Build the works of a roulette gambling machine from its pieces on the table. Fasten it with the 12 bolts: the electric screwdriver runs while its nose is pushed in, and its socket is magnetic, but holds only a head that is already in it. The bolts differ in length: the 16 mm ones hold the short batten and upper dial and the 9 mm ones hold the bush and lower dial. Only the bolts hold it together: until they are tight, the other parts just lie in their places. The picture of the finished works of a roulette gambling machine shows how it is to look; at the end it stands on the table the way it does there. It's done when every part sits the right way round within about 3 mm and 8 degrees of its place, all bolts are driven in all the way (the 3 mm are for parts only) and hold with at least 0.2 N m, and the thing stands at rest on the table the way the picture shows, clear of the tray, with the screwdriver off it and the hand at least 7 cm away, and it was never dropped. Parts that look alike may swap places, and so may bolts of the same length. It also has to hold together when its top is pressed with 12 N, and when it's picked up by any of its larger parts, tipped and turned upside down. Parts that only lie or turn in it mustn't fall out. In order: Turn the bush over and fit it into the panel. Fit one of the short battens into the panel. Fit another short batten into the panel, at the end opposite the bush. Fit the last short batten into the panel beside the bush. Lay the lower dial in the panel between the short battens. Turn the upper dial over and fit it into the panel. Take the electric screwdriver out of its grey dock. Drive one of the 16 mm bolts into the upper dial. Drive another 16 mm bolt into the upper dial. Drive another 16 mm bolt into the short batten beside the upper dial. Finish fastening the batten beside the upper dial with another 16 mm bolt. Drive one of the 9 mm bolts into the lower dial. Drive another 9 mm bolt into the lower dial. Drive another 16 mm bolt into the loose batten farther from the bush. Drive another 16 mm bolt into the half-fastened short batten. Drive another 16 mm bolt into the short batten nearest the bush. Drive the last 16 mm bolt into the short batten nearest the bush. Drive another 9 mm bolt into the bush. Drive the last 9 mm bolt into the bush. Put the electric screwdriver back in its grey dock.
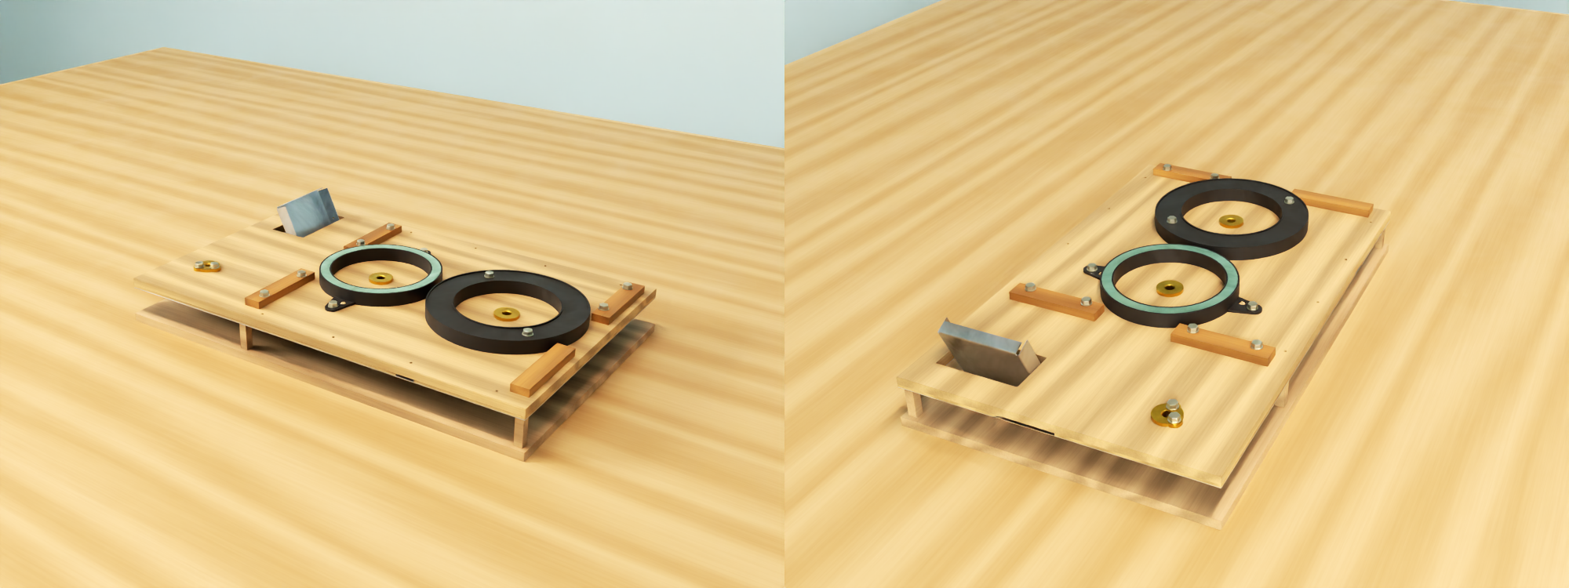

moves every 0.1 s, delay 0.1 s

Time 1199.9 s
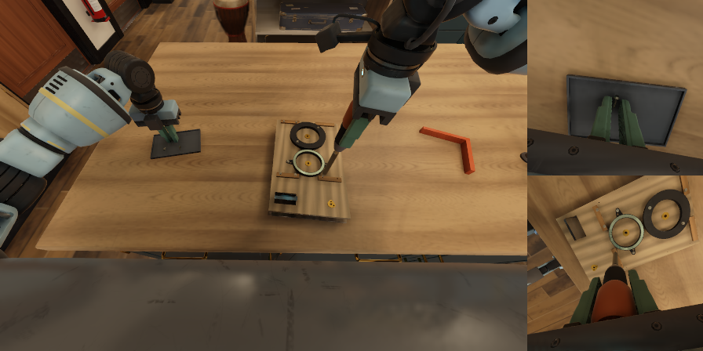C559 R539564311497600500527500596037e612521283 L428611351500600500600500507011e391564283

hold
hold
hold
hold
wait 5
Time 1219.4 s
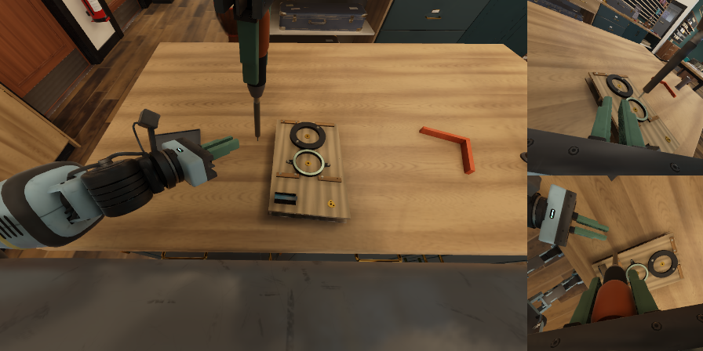C559 R499539318497600501527500596037e571504294 L483577321574533558567457439011e371565262

R512502499 L495500509472502496500
R511503498 L495500508472501497500
R511504498 L494500507473500498500
R512504498 L494501508472499499500
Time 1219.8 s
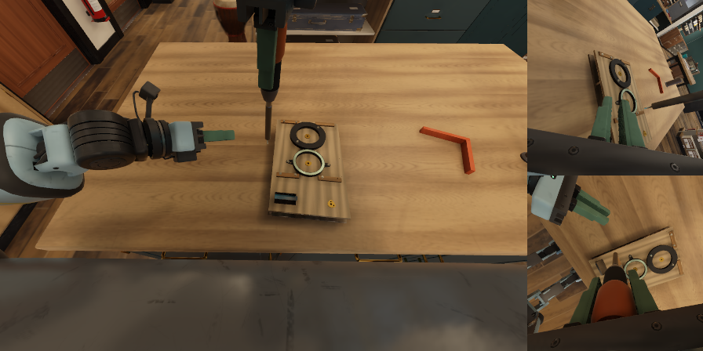C559 R504540317497600501527500596037e576505293 L481576324576550540564433462011e370552267

R515505498 L494500509469498500500
R516506497 L493499510467497501500
R517506498 L491498510467495503500
R517506498 L489495510472492505500
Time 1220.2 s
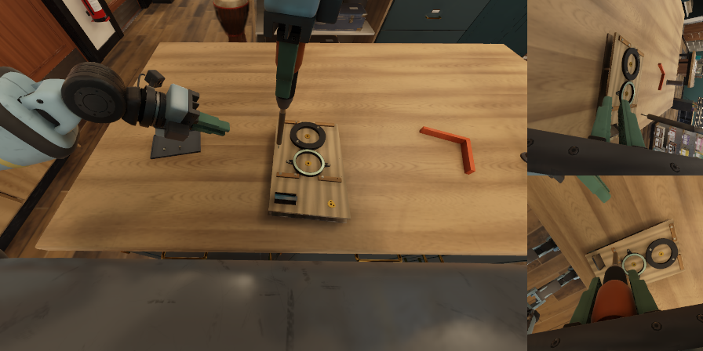C559 R511543316497600501527500596037e583508292 L478576328574564519566425496011e374547274

R517507498 L486488510482486506500
R517507497 L484482509494481508500
R518505496 L481477509506476509500
R518504496 L480477509511473509500e491476490
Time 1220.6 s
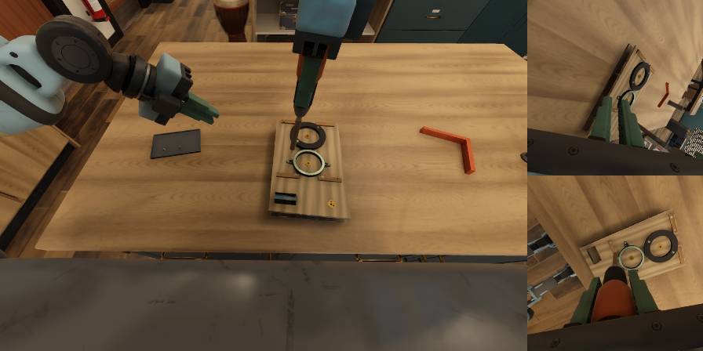C559 R518546315497600501527500596037e591510291 L471569333560574530570433524011e374539274

R517505496 L479482508508472506500
R517507497 L478492507501471502500
R518508497 L478505505492471496500
R518505497 L480512504486471492500
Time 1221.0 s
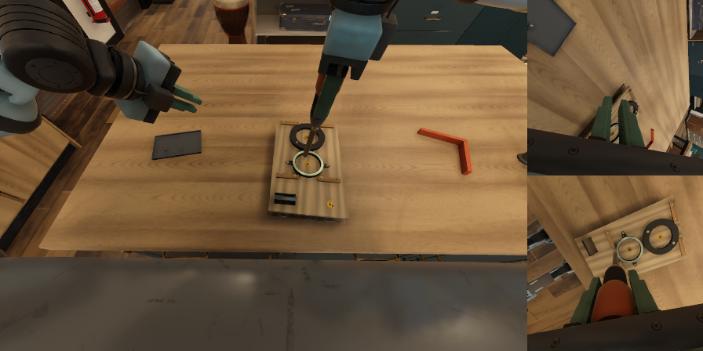C559 R525551316497600501526500597037e598514291 L460567337538575553556435552011e371537272

R518505497 L480516504482469490500
R518505497 L480517505482469490500e501500502
R518505497e515505491 L480518505482468490500
R517505497 L480518505483467491500
